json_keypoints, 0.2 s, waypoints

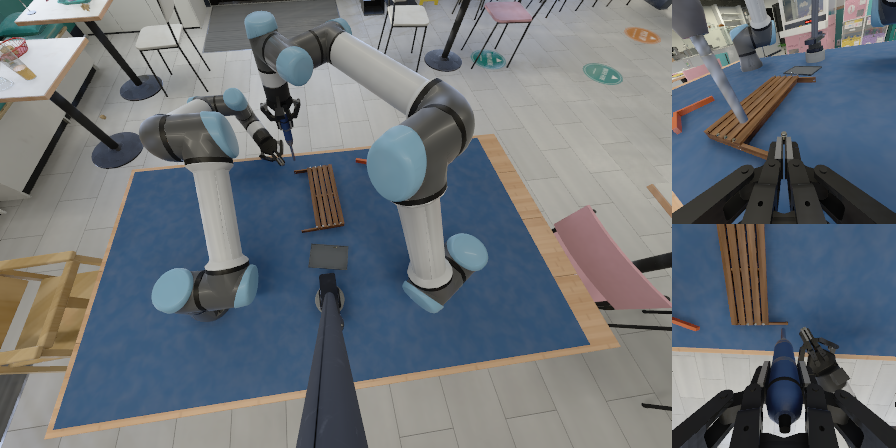R 586 86 280, 0 0 -100, -5 100 0, 30. L 604 149 71, -80 -51 -31, -47 86 -20, 2. Camera -99 -8 843, 43 -6 -90, -13 -99 0
{"right": {"points": [586.0, 85.8, 400.0, 586.9, 60.6, 280.1, 584.6, 110.6, 280.0]}, "left": {"points": [700.7, 210.1, 108.3, 599.3, 158.1, 69.2, 609.6, 139.4, 73.6]}}

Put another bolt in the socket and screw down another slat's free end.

{"right": {"points": [585.9, 85.3, 400.8, 585.9, 75.3, 280.8, 585.0, 95.4, 280.8]}, "left": {"points": [718.6, 191.8, 99.2, 615.5, 137.3, 69.1, 625.9, 120.3, 70.8]}}
